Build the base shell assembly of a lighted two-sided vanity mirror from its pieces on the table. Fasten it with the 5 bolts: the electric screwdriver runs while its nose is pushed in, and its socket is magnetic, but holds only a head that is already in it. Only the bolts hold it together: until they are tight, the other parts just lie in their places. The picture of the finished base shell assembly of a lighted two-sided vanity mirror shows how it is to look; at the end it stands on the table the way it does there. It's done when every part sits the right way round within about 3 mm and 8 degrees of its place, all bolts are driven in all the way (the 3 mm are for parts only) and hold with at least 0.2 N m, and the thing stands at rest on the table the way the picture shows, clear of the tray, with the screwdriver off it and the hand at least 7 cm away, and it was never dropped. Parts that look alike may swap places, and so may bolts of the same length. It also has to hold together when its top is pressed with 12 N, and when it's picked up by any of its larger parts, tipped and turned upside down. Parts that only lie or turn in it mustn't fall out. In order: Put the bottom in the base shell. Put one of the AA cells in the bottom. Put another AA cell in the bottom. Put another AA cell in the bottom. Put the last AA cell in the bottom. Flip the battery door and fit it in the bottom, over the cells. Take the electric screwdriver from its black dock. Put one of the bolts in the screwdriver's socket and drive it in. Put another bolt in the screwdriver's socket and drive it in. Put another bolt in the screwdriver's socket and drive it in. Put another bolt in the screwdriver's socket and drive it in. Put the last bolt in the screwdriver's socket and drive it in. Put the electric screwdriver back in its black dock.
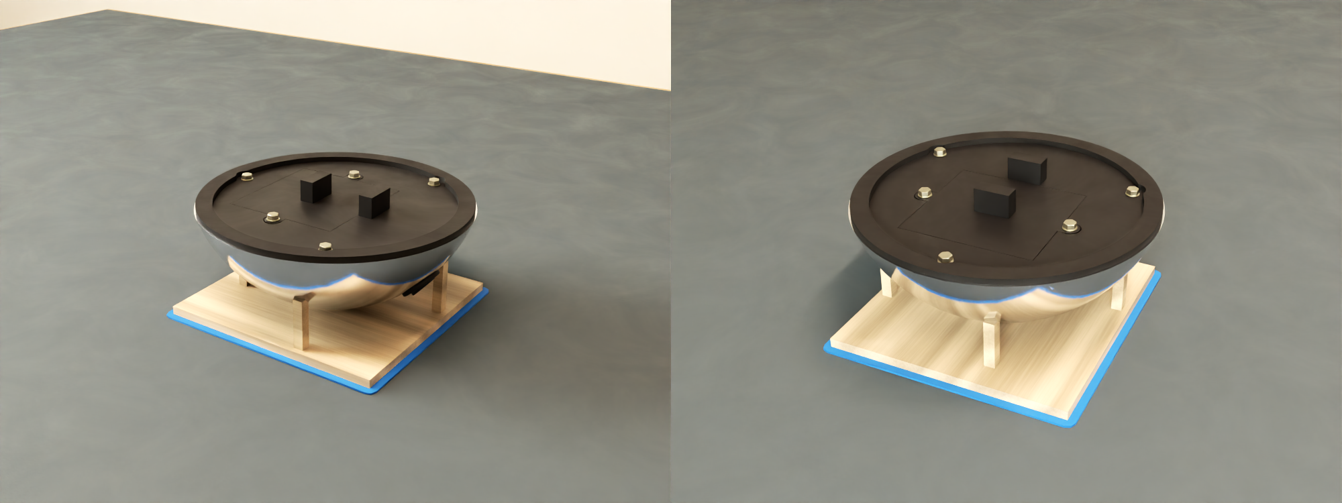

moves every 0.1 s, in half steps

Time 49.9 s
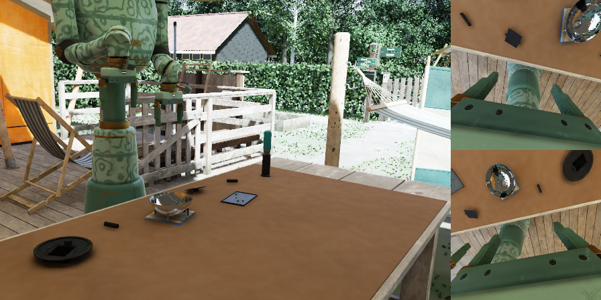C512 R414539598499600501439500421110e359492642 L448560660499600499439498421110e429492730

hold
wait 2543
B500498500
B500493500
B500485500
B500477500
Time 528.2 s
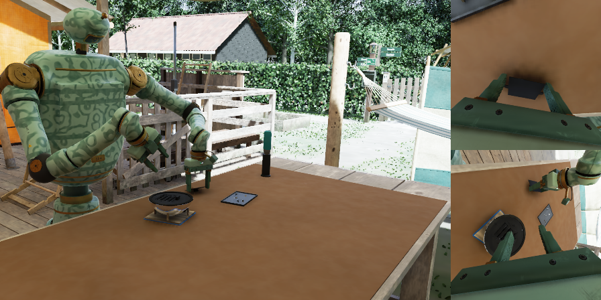C512 R449584598546568558552427545052e363582565 L478626661498600500417498444072e464554731

R488452502566520483500
R488452502567516485500 L500500502498500500490
R486452502569514485500e457532552 L500500502498500500490
R484454499567510487500 L500498500500500500490
R484458497563508488500
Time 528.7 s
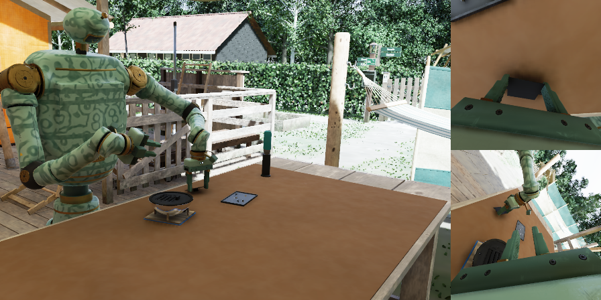C512 R446572599560520577544411489026e351591576 L478626661498600499417498444066e464554731

R488468498548504492500e483516544
R490478498534502493500
R496488499519502497500
R498496500
hold
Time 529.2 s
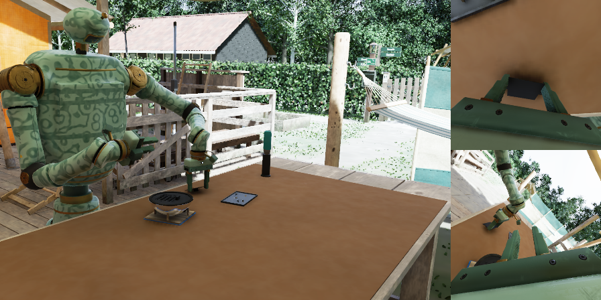C512 R444568599562501579540414470026e348593583 L478626661498600499417498444066e464554731

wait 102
L500496500
L500486502
L500470502
L500452500500500502500
L501438494497502504500
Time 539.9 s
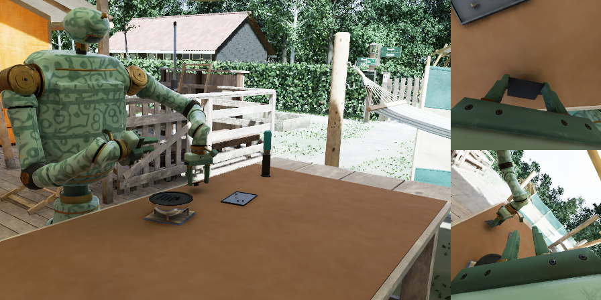C512 R444568599562501579540414470026e348593583 L478618661498600499417498444066e465551732

L500432478492508509500
L497430459486516514500
L487430441478522521500e513498480
L477428431471528528500
L467428432465532531500
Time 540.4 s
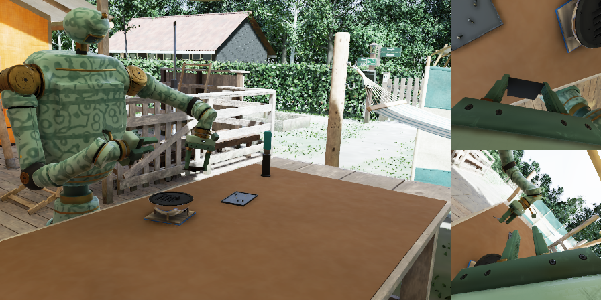C512 R444568599562501578540414470026e348593583 L474600648479596483411474462066e468548729

L461424433459534530500
L458424434455534529500
L462424433451532526500
L465422427447532526500
L466424421445530523500
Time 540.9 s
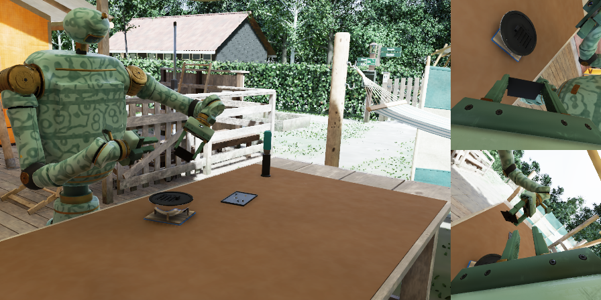C512 R444568599562501578540414470026e348593583 L464580630449574457416446507066e470550724

L467426417443528523500e496548449
L469428418442524521500
L468434422442520519500
L465446429447516515500
L463464441460510512500
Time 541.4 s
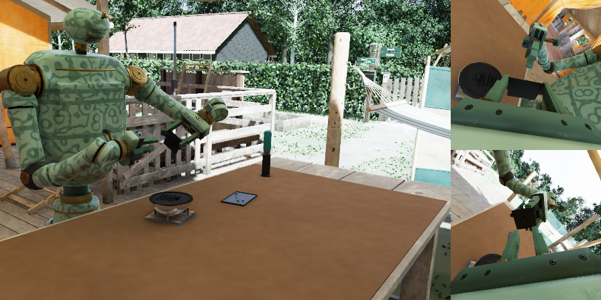C512 R444568599562501578540414470026e348593583 L456563610429539441431448549066e468562709

L469482456476504508500
L476496472489502504500
L482502485
L491502494
hold
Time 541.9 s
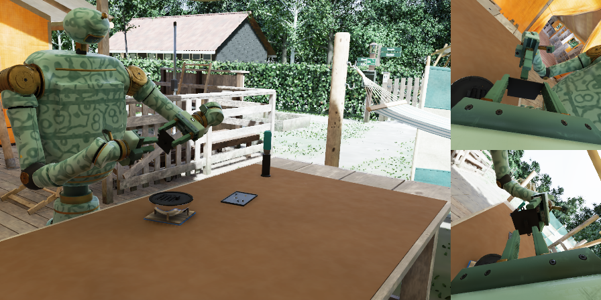C512 R444568599562501579540414470026e348593583 L451562605427532439433450554066e465567703

L500500500
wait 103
R500498500500500500503
R505498507
R512498516500498498493
R518498527502498498500
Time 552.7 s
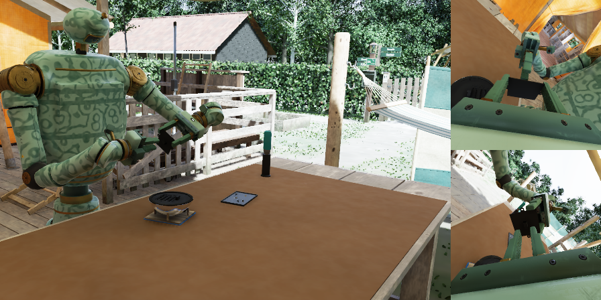C512 R446568601561501579540413470019e349593583 L451562605427532440433450554066e465567703

R525498535502498498500
R523498534502498498500
R520498528
R513498518
R508500512500500500503
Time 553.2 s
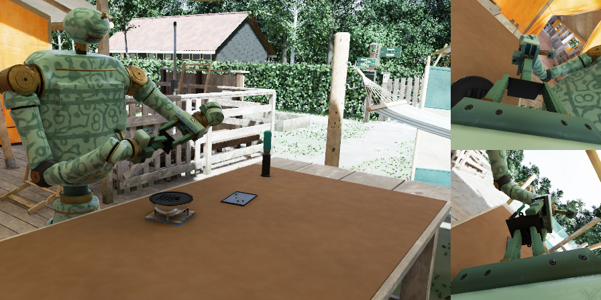C512 R451567608560499580539413469019e354593588 L451562605427532440433450554066e465567703

R503500507
R502498502500500500495
R500498500
hold
R498500500500500500482
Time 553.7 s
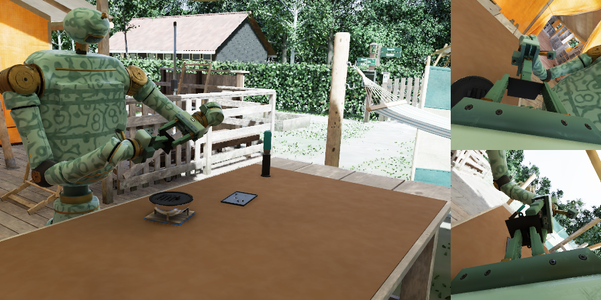C512 R451568608560499580540413469007e355593588 L451562605427532439433450554066e465567703

hold
hold
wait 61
L500500502500500500518
hold
hold
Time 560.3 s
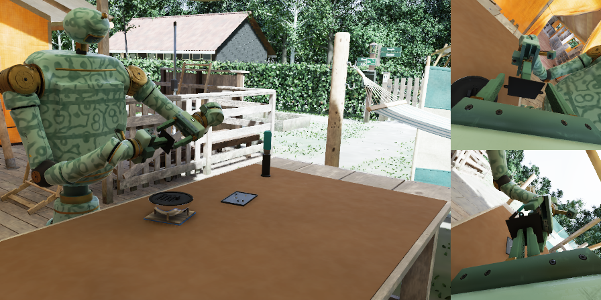C512 R451567608560499580539413469006e354593588 L451562605427532439433449554084e465567703

L498498500
L500498500
R496500497 L505496505
R493502493500500502500 L514494514
R492506487494500511500e496498485 L526490527501500496500
R494514485489502520500 L538488539503502492500
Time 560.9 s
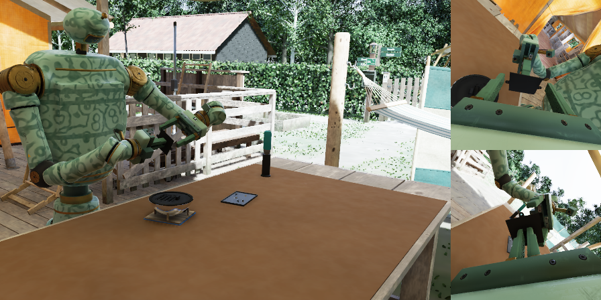C512 R450568607560502580542414470006e354593587 L454561608428533439432450554084e466566706

R500524486482502536500 L546500552511504480500
R506532491476504547500 L550516565518506464500
R510538489469506554500 L551534573524508451500
R510540489466510555500e535466435 L552548580530510442500e516454537
R508540487466514557500 L553554584534514439500
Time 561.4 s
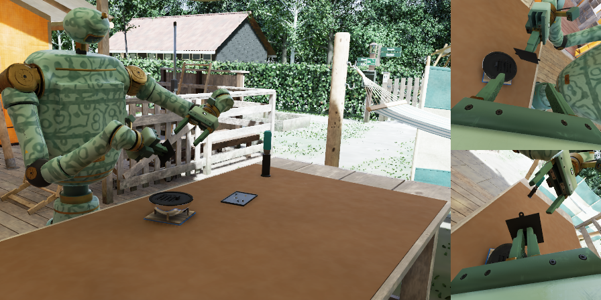C512 R451577603555543572573433484006e358587571 L467567625441565451421466551084e471554716

R508540487464516557500 L555558586538516439500
R508540487465518555500e556446455 L555562586538516439500
R508540487463520553500 L555564584540518442500
R506540487461522550500 L551562582539518446500
R505540485460524548500 L546556575536516453500
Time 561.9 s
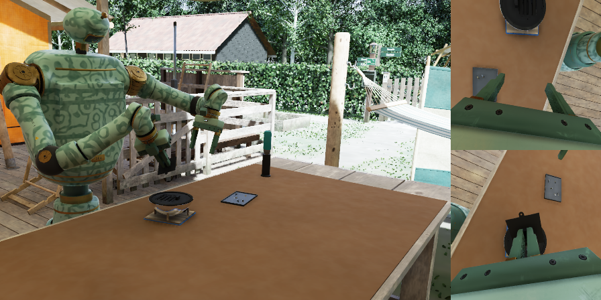C512 R453588599533584543594471485006e373573560 L481583646480597486418492556084e472546723

R503540484460526546500e565444499 L535544557528514464500
R503538482458528544500 L522530538520510475500
R503540482460526536500 L511516518
R503540484465522529500
R501542492477514518500 L500500500502500498500
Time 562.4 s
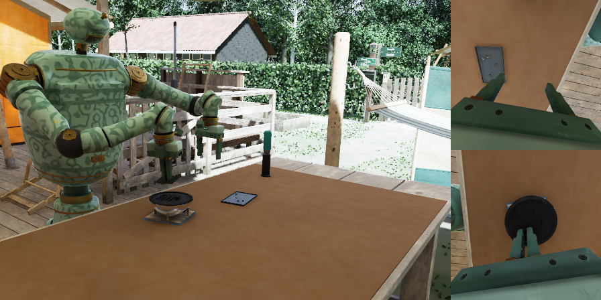C512 R453599595504600505595498469006e388560563 L487591655498600501421498561084e471546725

R500540498488508510500
R498534500495504505500 L498500500500500500500
R498522502
R500510502
hold
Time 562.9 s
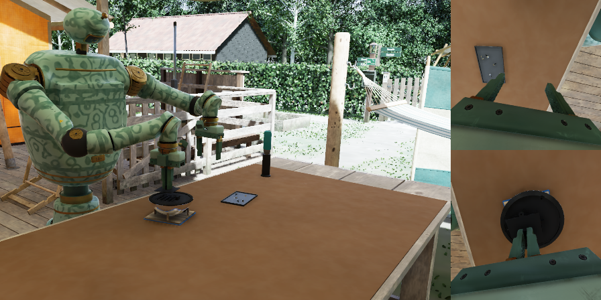C512 R453606594499600499594501465006e389561566 L487591655499600502421498561084e471546725

hold
hold
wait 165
R500504500
R500514500499500506500
R500524500498500510500
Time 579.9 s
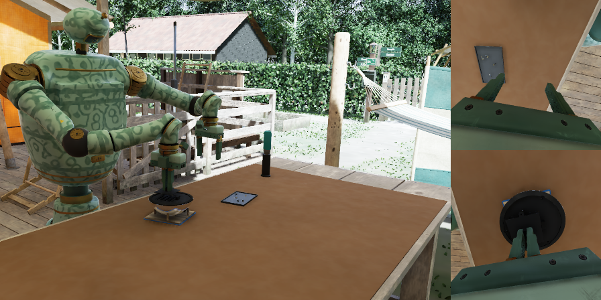C512 R453608594496600499594503465006e389561567 L487591655499600502421498561084e471546725

R500528500498500512500
R498524498498500510500
R498516500
R498508500
hold
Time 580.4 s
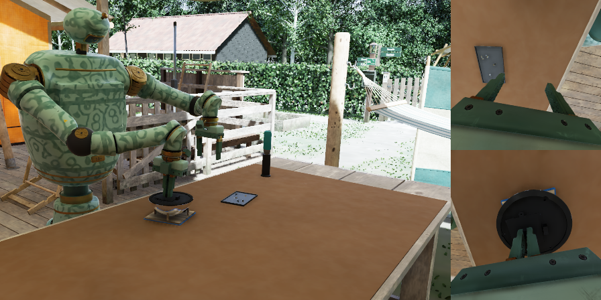C512 R453613594491600498593508465006e391561571 L487591655499600502421498561084e471546725

R500502502
hold
R499502504
R499502504
R499502504502500500500
R499502504504500499500
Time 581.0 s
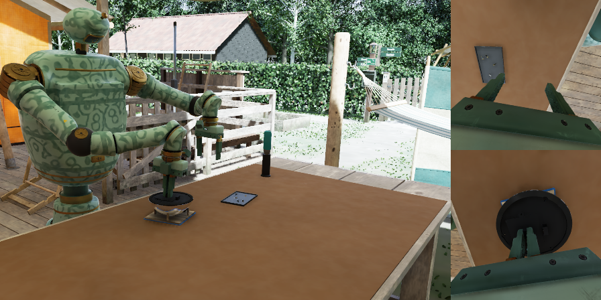C512 R453613594491600499593508465006e391561571 L487591655499600502421498561084e471546725

R499504504506500499500
R499504504506500499500
R502502502
R502502500
R504504501500500498500
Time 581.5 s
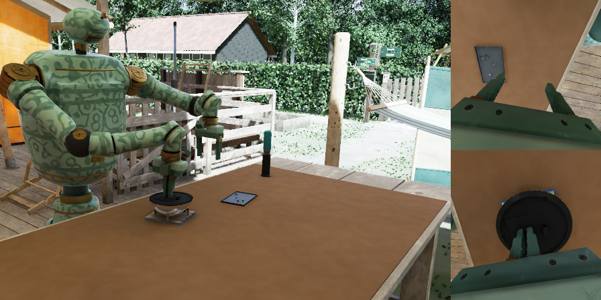C512 R454613594492600502593508465007e390562570 L487591655499600502421498561084e471546725

R504504501499500496500
R502504500499500496500 L500498500
R502504500499500494500
R500504500497500493500
R500504500497500493500
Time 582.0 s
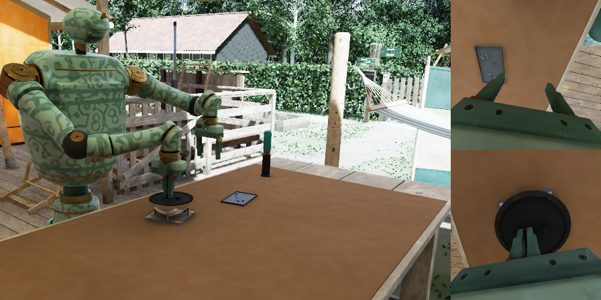C512 R454614594498600500594502465007e389563569 L487590655499600502421498561084e471546725

R500504500497498495500
hold
R500504500498498500500
hold
hold
R500502502500502500500
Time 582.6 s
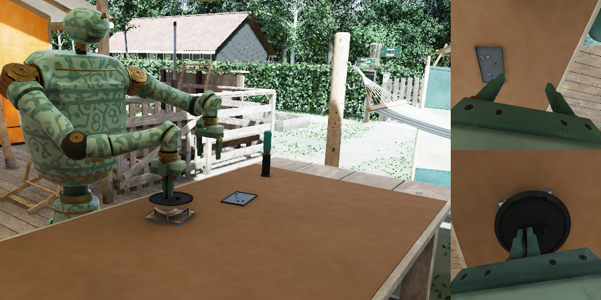C512 R454614594499600499594501466006e388564569 L487590655499600502421498561084e471546725

R500502502500504500500
hold
hold
R498502502
hold
R496502499
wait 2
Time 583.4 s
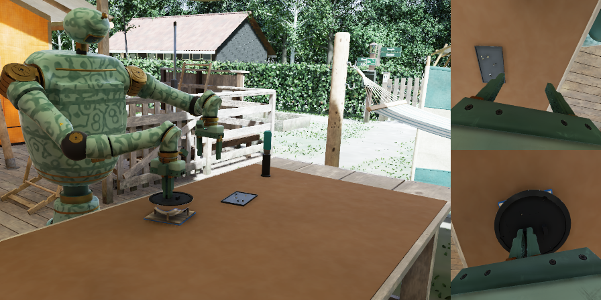C512 R454614594499600499594501465006e388564568 L487591655499600502421498561084e471546725

hold
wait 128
R498502500500500500514
R498502500500500500509
hold
hold
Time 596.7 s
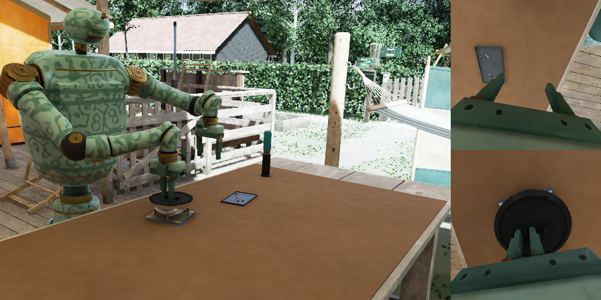C512 R453614594499600499594501465015e387564568 L487591655499600502421498561084e471546725

hold
R500492500 L505496495
R500482500 L512492488
R500466498e504492499 L524486480e509506473
R503458496 L533480473
R516458488 L544474465
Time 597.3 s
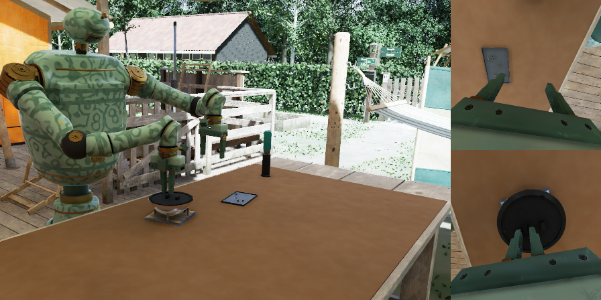C512 R454608593499600499593500465015e388562568 L492588651498600502421498561084e473547720

R530466477 L552472458
R542480468 L554472456
R547492463 L552472458
R537498470 L547474463
R526498478 L542476466
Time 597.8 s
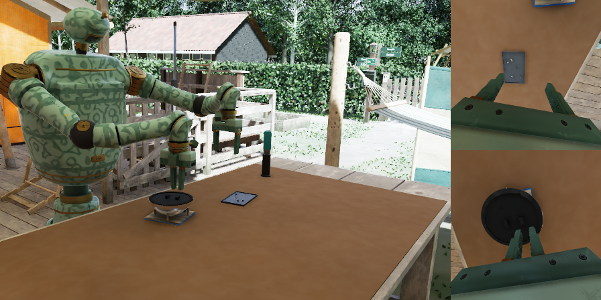C512 R463604586498600499594501465015e395555570 L505581641498600502421497561084e478544705

R514498490 L531482475
L519488483
L510492491
hold
L500498500
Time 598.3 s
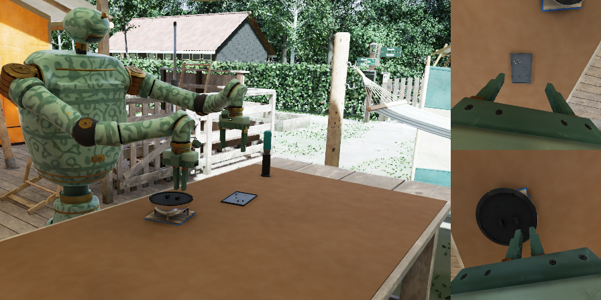C512 R465604585499600499594501465015e396553571 L510578637499600502421498561084e479542699

hold
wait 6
B500503500
B500508500
B500514500
B500518500
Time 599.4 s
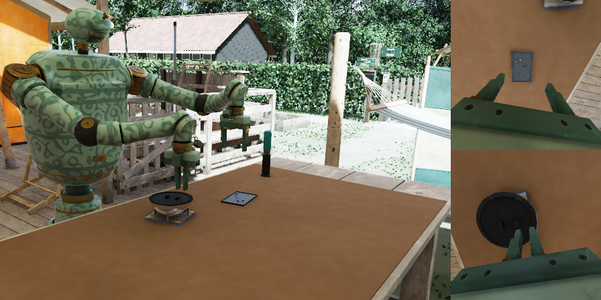C512 R467604587499600499594501465015e398553573 L512578639499600502421498561084e481542702

B500523500
B500528500
B500532500
B500536500
B500540500
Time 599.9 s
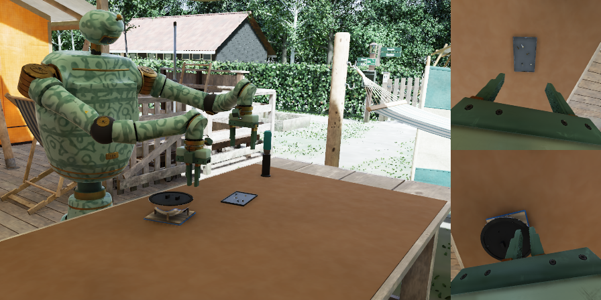C512 R476604599499600499594501465015e407553585 L521578651499600502421498561084e490542714

B500544500
B500548500
B500551500
B500554500
B500555500
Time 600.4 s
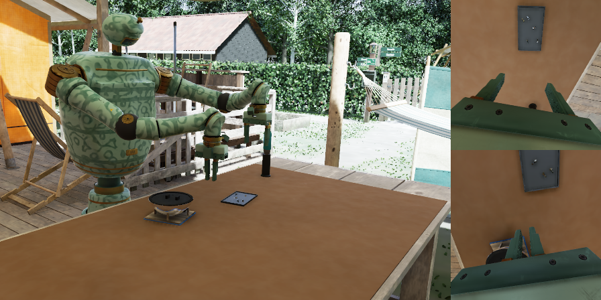C512 R492604619499600499594501465015e422553605 L537578671499600502421498561084e506542734

B500557500
B500560499
B500561499
R500500500 B500562500
B500563500
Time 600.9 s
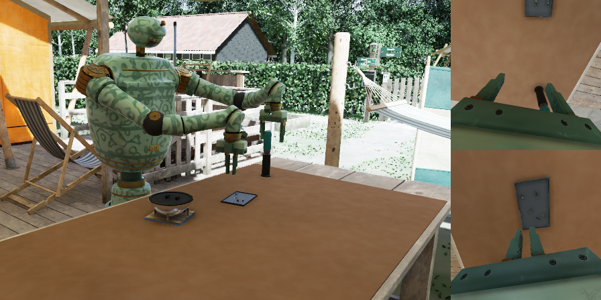C512 R511604643499600499593501464015e441553630 L555578695499600502421498561084e525542758

B500561500
B500562500
B500561500
B500559500
B500557500
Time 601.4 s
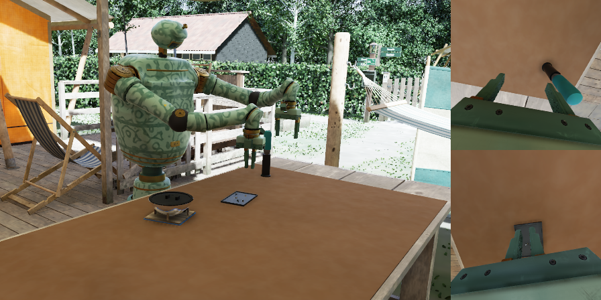C512 R530604669499600499593501464015e460553655 L575578721499600501421498561084e544542783

B500556500
B500554500
B500551500
B500547500
B500543500
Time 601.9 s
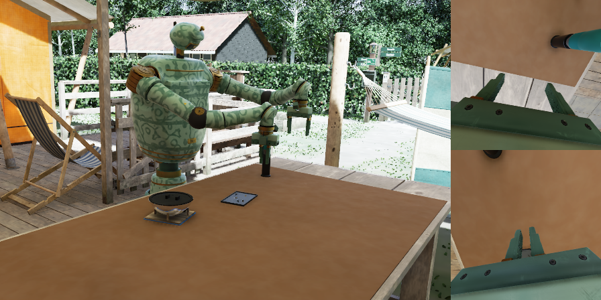C512 R547604690499600499593501464015e477553677 L592578742499600501421498561084e561542805

B500540500
B500537500
B500532500
B500528500
B500523500
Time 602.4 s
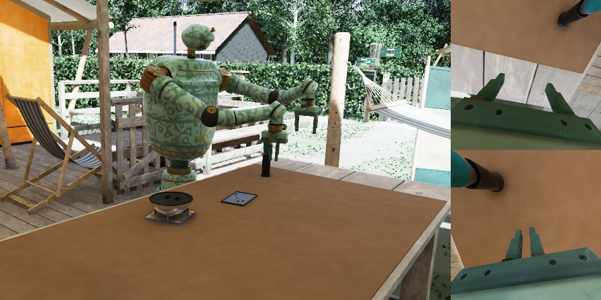C512 R558604705499600499593501464015e488553691 L603578757499600501421498561084e572542819

B500518500
B500513500
B500508500
hold
hold
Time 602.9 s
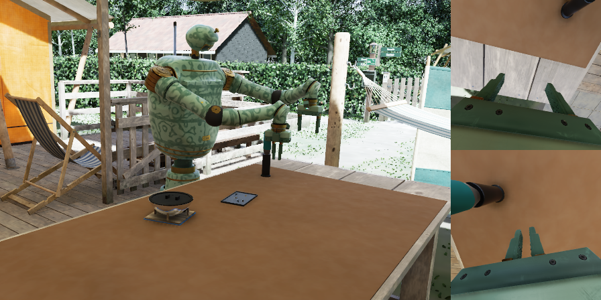C512 R562604710499600499593501464015e492553696 L606578762499600501421498561084e575542824

hold
hold
hold
hold
hold
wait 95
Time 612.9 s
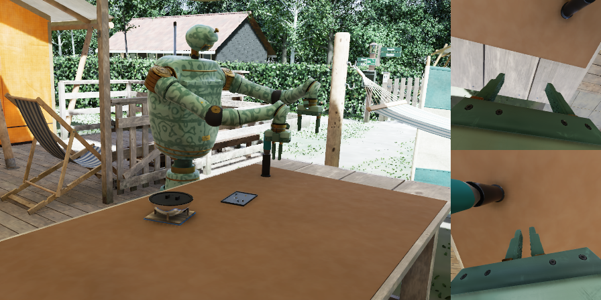C512 R561604709499600499593501464015e492553696 L606578761499600502421498561084e575542824

R498492502500502500500
R497478504500504500500
R498458510500510500500
R496436513500516500500
R495418519500520500500
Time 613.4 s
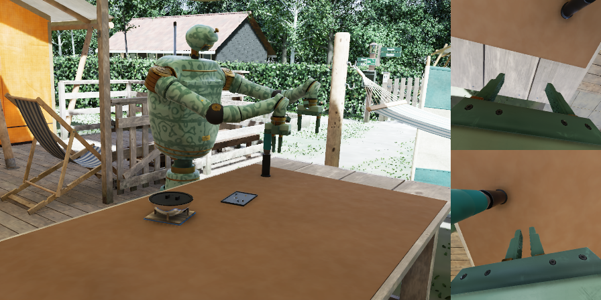C512 R561594712499600499590500456015e493551695 L606578761499600502421498561084e575542824

R493408519500522500500
R492406523500526502500
R489408527500532502500
R488414535500540500500e514420478
R485430540500550500500
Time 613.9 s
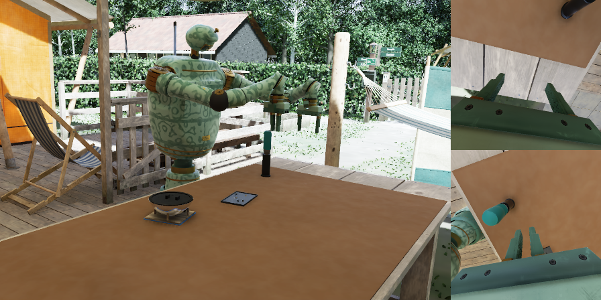C512 R559571719500600499574499432015e496536690 L606578761499600502421498561084e575542824

R484448548502558502540
R483472556502564502540
R483492556502566500540
R481506554502562500515
R485518544502552500500
